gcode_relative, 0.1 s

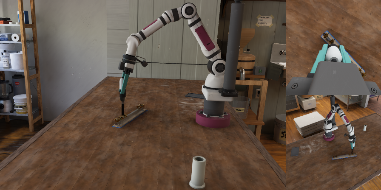R 458 84 167, 22 11 -97, 37 -93 -2, 30. Camera 251 1308 470, 8 -96 -25, -100 -9 2

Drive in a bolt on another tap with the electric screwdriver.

G91 G1 X0.0 Y0.0 Z0.0 A0.0 B0.0 C0.0 S20.2
